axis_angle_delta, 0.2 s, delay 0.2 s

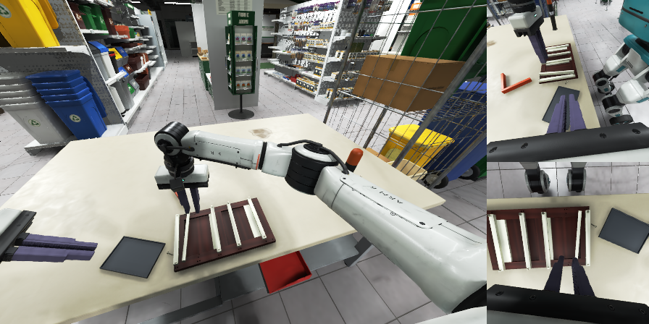R 510 46 88, 1 2 -100, 19 98 3, 20. L 422 282 126, 0 -74 -67, -100 0 0, 8. Base. Head -16 38. Camera 153 -24 531, 76 -22 -61, -27 -96 0

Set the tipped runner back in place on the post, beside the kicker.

right position: 0.3 2.7 -4.4; rotation: -0.31 0.12 0.94 4.9
left position: 0.0 0.0 0.0; rotation: -0.99 0.14 -0.09 0.1; gripper: 0.9
base: 0.0 0.0 0.0
head: 0.1 0.0
